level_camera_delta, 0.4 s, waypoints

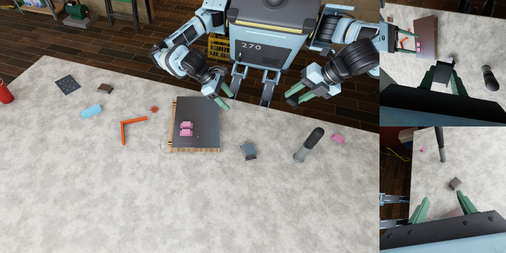R 131 633 587, 64 73 -23, -31 -3 -95, 67. L 332 539 510, -47 87 17, 83 50 -24, 37. Base. Camera 857, -3 81 59, 100 3 0

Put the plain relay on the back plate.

R515507495501504495500 L425518531503502512490 B500500500
